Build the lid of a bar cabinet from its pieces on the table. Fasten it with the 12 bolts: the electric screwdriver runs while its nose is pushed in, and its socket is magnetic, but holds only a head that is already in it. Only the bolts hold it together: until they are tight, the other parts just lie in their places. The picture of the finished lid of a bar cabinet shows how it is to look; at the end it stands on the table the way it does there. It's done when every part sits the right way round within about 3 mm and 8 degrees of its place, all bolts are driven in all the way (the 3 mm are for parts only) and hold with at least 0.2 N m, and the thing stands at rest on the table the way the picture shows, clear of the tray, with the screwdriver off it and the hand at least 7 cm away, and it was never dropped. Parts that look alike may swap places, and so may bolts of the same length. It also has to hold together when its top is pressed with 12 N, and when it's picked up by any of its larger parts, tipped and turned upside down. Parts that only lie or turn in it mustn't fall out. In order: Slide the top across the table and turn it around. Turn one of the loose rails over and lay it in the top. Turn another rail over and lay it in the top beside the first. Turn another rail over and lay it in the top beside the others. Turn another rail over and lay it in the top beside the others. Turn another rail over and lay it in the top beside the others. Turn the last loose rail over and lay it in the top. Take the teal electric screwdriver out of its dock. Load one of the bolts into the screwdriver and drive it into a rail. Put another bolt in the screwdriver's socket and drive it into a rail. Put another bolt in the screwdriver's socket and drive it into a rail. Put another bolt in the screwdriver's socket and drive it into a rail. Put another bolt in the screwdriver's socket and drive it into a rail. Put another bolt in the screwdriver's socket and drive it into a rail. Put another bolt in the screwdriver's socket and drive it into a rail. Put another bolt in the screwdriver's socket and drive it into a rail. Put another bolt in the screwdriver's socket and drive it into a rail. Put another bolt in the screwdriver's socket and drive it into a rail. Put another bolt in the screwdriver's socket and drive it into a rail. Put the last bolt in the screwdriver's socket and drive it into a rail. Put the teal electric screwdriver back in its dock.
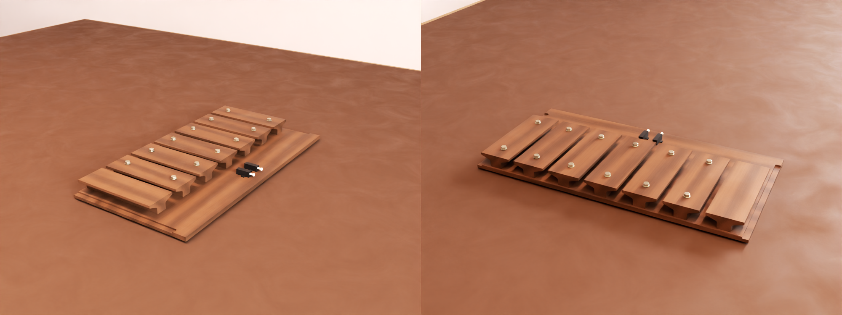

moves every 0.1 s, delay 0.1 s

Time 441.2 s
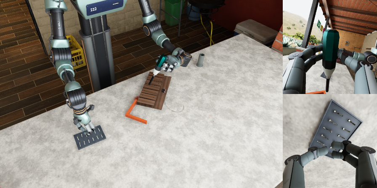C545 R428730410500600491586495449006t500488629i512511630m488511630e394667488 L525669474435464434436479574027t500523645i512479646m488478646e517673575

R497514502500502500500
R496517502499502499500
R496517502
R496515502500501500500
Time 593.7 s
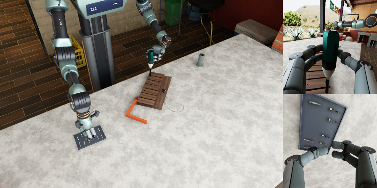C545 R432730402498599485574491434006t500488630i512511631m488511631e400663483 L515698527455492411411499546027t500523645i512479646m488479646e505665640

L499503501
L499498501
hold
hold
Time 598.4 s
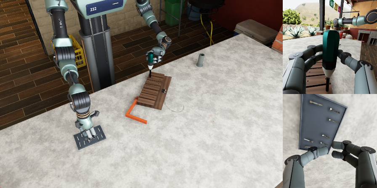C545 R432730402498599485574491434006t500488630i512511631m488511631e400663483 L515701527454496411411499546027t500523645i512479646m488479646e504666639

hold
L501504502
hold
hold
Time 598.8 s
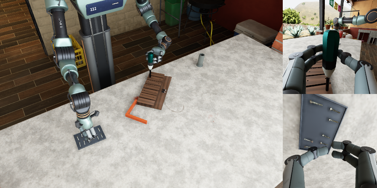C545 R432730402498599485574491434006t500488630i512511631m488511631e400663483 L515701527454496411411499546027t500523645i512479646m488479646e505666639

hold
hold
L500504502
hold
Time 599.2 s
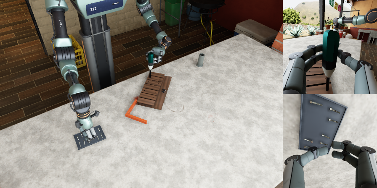C545 R432730402498599485574491434006t500488630i512511631m488511631e400663483 L515701527454497411411499546027t500523645i512479646m488479646e505666639

L500504502
hold
hold
L500504502
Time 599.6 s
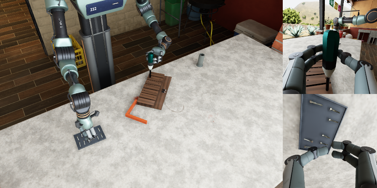C545 R432730402498599485574491434006t500488630i512511631m488511631e400663483 L515701527454496411411499546027t500523645i512479646m488479646e504666639

hold
L500504502m500521492
hold
L500505503502500500500t500470486i500519494m500518494
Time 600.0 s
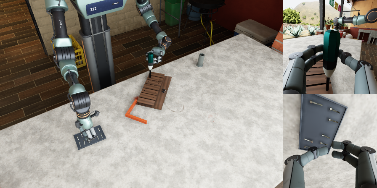C545 R432730402498599485574491434006t500488630i512511631m488511631e400663483 L515701527455496411411499545027t500525646i512481645m488480645e504666639

hold
L500504502t500472487m500520493
Li500522492m500521492
L501504502501500499500t500473488
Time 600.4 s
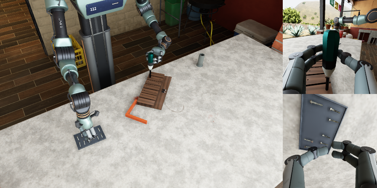C545 R432730402498599485574491434006t500488630i512511631m488511631e400663483 L515701527454497411411499546027t500523645i512479647m488478646e504666639

hold
hold
hold
hold
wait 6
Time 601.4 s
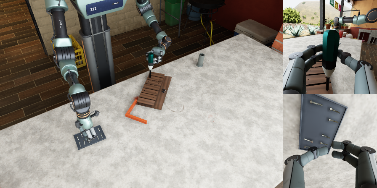C545 R432730402498599485574491434006t500488630i512511631m488511631e400663483 L515701527454497411411499546027t500523645i512479647m488479646e505666639

hold
hold
hold
hold
hold
Lm500521491
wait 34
R500500501 L500503502
R500503500501500500500 L499501502m500522491
R501508501502499499500 L499498501502500500500
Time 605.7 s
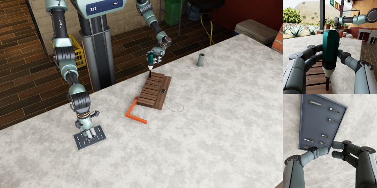C545 R432730402497599485574492433006t500488630i512511631m488511631e401663483 L515701527454497411411499546027t500523645i512479647m488479646e504666639

R501513501504498499500 L501497497505500501500
R500517502505498499500 L504498492509500502500
R499518503 L505499486513500504500
R499517503501500499500 L507500481516500505500
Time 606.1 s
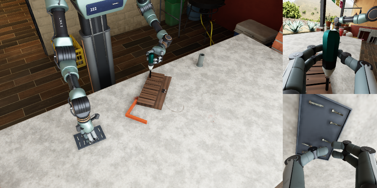C545 R432737403499600491576495435006t500488630i512511631m488511631e403660480 L516700523454506411411491545027t500523645i512479647m488479646e507666639

R499512502 L507501480517500505500
R500506500500500500500 L507502479518500505500
R500502501 L507504480518500506500
L506503484514500505500
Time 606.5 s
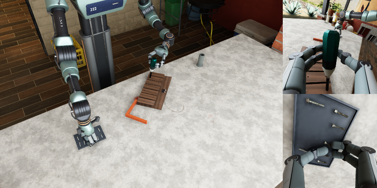C545 R432741403499600491575495435006t500488630i512511631m488511630e404659479 L518701516453522414412476542027t500523645i512479647m488479646e509668634

L504500491509499503500
L501496497
L499492501501500500500
Rm500501501 L499489502
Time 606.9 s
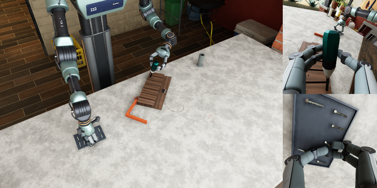C545 R432741403499600491576495435006t500488630i512511631m488510630e404660479 L520701512453529417413468538027t500523645i512479647m488479646e511670630

L500486501
Rm500501501 L500487500
hold
hold
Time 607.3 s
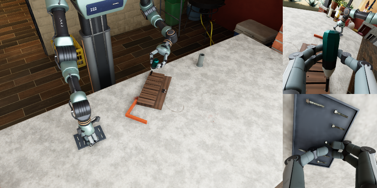C545 R432741403499600491576495435006t500488630i512511631m488511630e404659479 L520697512452529417413468538027t500523645i512479647m488479646e513669631

Lt500474489
hold
Rm500502501
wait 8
R499500500
hold
R499500501m500502502
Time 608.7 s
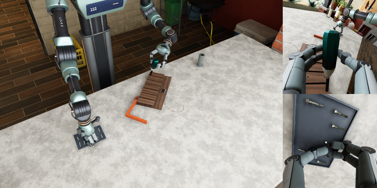C545 R432741403499600491576494435006t500488630i512511631m488511630e404659479 L520697512452529417413468538027t500523645i512479647m488479646e513669631

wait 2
R499501501
Rt500504500i500496500m500497501
R499500501t500505500i500495500m500496501
Rt500505500i500495500m500495500
Rt500504500i500495500m500495500
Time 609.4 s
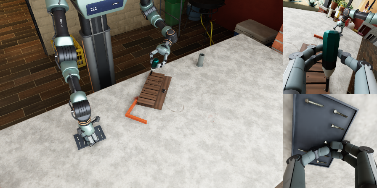C545 R432741403499600491576495435000t500492630i512507631m488507631e404659479 L520697512452529417413468538027t500523645i512479647m488479646e513669631

R499500501t500501499i500499499m500499499
Rt500503498i500497499m500498499
Rt500505497i500496498m500497498
hold
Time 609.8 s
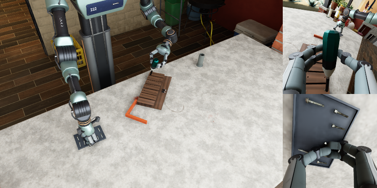C545 R432741403499600491576495435000t500494629i512504630m488505630e404659479 L520697512452529417413468538027t500523645i512479647m488479646e513669631

Rt500502499i500499500m500499500
Rm500499500
hold
Ri500498500
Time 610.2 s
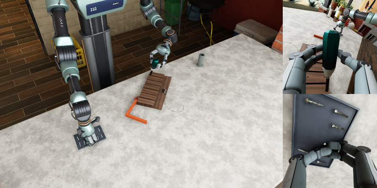C545 R432741403499600491576495435000t500495629i512504630m488504630e404659479 L520697512452529417413468538027t500523645i512479647m488479646e513669631

hold
Ri500498499
hold
hold
Rm500498499
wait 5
R499498501 L499498501
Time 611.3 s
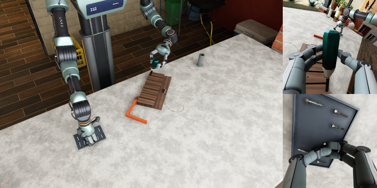C545 R432741403499600491576495435000t500494629i512504630m488504630e404659479 L520697512452529417413468538027t500523645i512479647m488479646e513669631

R499495501 L499496501
R501489502500501499500 L499493500
R504481506501503497500 L499490498499500500500
R510476514502507494500 L498487494498501501500
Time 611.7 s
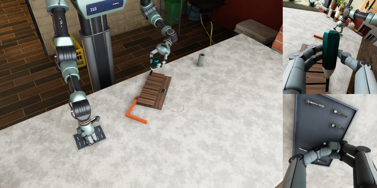C545 R432739403499600491575494434000t500494629i512504630m488504630e403660480 L520696512452529417413468538027t500523645i512479647m488479646e513668631

R519475526504514488500 L497485489497502502500
R527479534507520483500 L496484484495502503500
R531482536510525480500 L497483479493503504500
R533485535513528478500 L496482476492504505500m500522490
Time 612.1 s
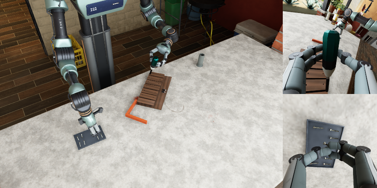C545 R442729414516599496557487419000t500495629i512504630m488504630e396667489 L519690506450523417415467542027t500523645i512479647m488479646e512672624

R533488535516530477500 L496482473490505505500
R531489535519529477500 L495483472489505506500
R528489534522527478500 L495484473488505506500m500522491
R527488533524526479500 L495483473488505507500
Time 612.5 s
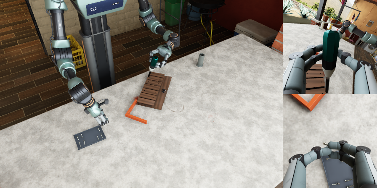C545 R454725427542590503521494402000t500495629i512504630m488504630e391671495 L517684496443509418421467551027t500523645i512479647m488479646e510676612

R527489532526525480500 L494482474488505507500
R528489533528523480500 L494481474488505507500
R529489535529520481500t500503498i500498499m500498499 L494481475488505507500
R531488537529518483500i500497499 L495480474488504507500
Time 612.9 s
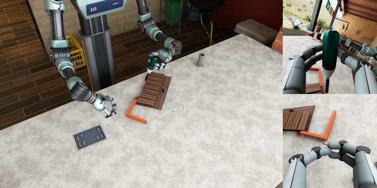C545 R466720440569571513489528405000t500495629i512504630m488504630e387674502 L515677485438489423428470562027t500523645i512479647m488479646e508678596

R531489536527515485500t500504498m500497499 L495482473489504506500
R530492533524511488500 L494483472489504505500
R528496526517507491500 L493485472491503505500
R524500518510504494500t500503498 L492490475493502504500
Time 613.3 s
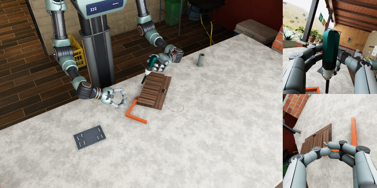C545 R481715456587546520480568430000t500495629i512503630m488503630e391678513 L513668472435469431435476572027t500523645i512479647m488479646e507676576

R517502510 L490497479495502503500
R510502504501500499500m500498499 L490502485497501502500
R504501501 L491507493
L494509498
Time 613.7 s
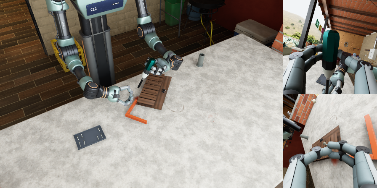C545 R488717460589542520481573434000t500495629i512503630m488503630e395678515 L509668464435462435438478575027t500523645i512479647m488479646e506673568

L496506500
L498503500
hold
Li500522491
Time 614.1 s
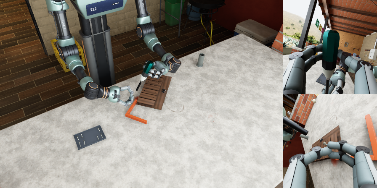C545 R488717460589542520481573434000t500495629i512503630m488503630e395678515 L508671463435462435438477575027t500523645i512479647m488479646e506673567

hold
hold
L500499502499501500500
hold
hold
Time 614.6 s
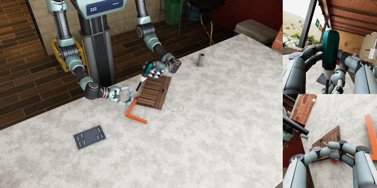C545 R488717460589542520481573434000t500495629i512503630m488503630e395678515 L508671463434462435438478576027t500523645i512479647m488479646e507673567

hold
L499497501
hold
hold
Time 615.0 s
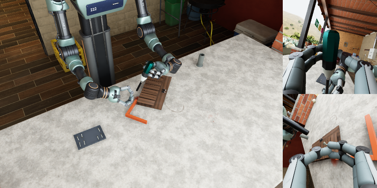C545 R488717460589542520481573434000t500495629i512503630m488503630e395678514 L508671463434462435439478576027t500523645i512479647m488479646e507673567

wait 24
R500499501500502500500 L499499501
R501499502498506500500 L498501501
R502499502497508500500 L496504501
R501499502497505500500 L494508500
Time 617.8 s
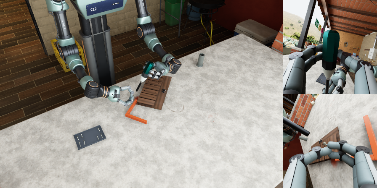C545 R488717460590542513476571434000t500495629i512503630m488503630e394679518 L507672463434462435439478576027t500523645i512479647m488479646e506673566

L493509499
L494507499
L496504500
hold
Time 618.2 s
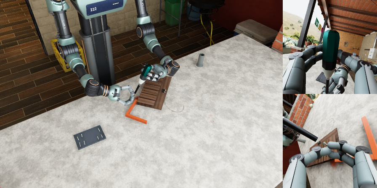C545 R489717459590542512475571434000t500495629i512503630m488503630e394679519 L505676463434462435439478576027t500523645i512479647m488479646e506672565

hold
L499498501
hold
hold
hold
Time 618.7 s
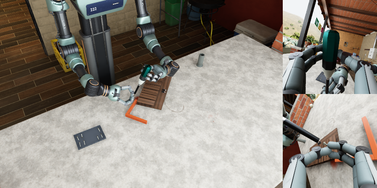C545 R489717460590542512475571434000t500495629i512503630m488503630e394679519 L505676462434462435439478576027t500523645i512479647m488479646e506672565

hold
hold
hold
hold
hold
hold
hold
hold
Li500523491
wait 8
R499496501
R499493501
R499492501
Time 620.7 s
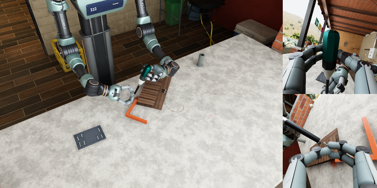C545 R489715460590542512475571433000t500495629i512503630m488503630e394679519 L505676462434462435439478576027t500523645i512479647m488479646e506672565

R500494502
R501496501
R501497501
R501497501
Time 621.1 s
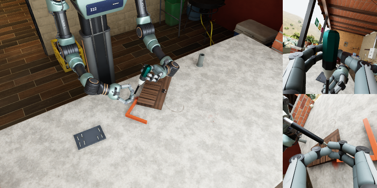C545 R489714460590542512475570433000t500495629i512503630m488503630e394679519 L505676462434462435439478576027t500523645i512479647m488479646e506672565

hold
R500498501
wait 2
R500498501
R500497501
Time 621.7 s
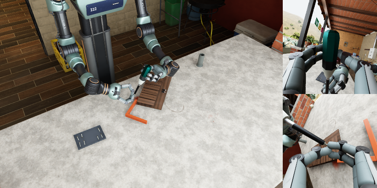C545 R489714460590542512475571434000t500495629i512503630m488503630e394679520 L505676462434462435439478576027t500523645i512479647m488479646e506672565

R500497501
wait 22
Lm500521492
hold
hold
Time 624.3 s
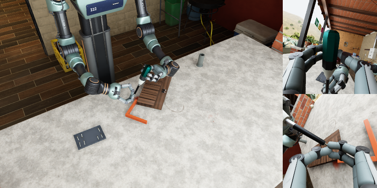C545 R489713460590542512475571434000t500495629i512503630m488504630e394679520 L505676462434462435439478576027t500523645i512479647m488479646e506672565

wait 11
Rt500502498i500498499m500499499
Rt500499500i500502500m500502500
Rt500495500i500506500m500506500
Rt500493501i500507501m500507501
Ri500506501
hold
hold
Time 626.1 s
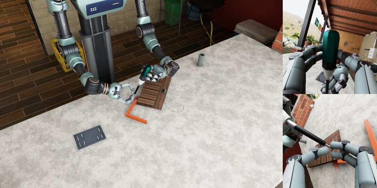C545 R489713460590542512476571433003t500489630i512509631m488509630e394679520 L505676462434462435439478576027t500523645i512479647m488479646e506672565

hold
hold
hold
R498499501 L500496501
R495497500 L502492502
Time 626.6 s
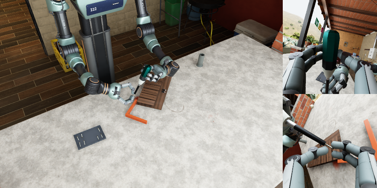C545 R489713460590542512475571433006t500488630i512511631m488511631e394679520 L505676462434462435439478576027t500523645i512479647m488479646e506672565

R488495498501501500500 L506490507500499500500
R479494494503501503500 L512490518501497498500
R470496489507502507500 L517495530501495496500
R464499482512504512500 L521501542502492493500
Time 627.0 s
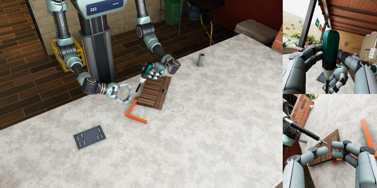C545 R485712458589543512474571435006t500488630i512511631m488511631e390679519 L508674465435463434437478575027t500523645i512479647m488479646e506674569

R461503477517507518500 L522507547503490492500
R462505473520510522500 L521509549503489490500
R464505471521513525500 L521510548503488489500
R463505471521515528500 L521512549504488488500
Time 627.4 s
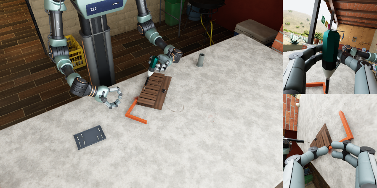C545 R469713449579560515452575455006t500488630i512511631m488511631e382676508 L517676483440473424425484565027t500523645i512479647m488479646e507678592

R463505472520517529500 L521514550504489488500
R463505474518519529500 L520515551504490488500
R464506475515521530500 L517515547503492490500
R464506474513522530500 L513516537502494493500
